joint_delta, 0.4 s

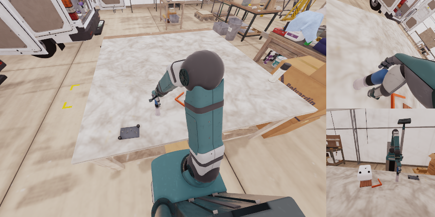R joints -12 22 121 5 -5, 548 117 167, -6 -7 -100, 96 28 -8, 69, tips 15 5 125, 24 89 126, 6 89 125. Torso joints 619. Base. Camera 13 161 801, 59 -10 -80, -17 -99 0

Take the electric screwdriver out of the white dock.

R500542506452501452t501534494i498480498m500479497 B500500500
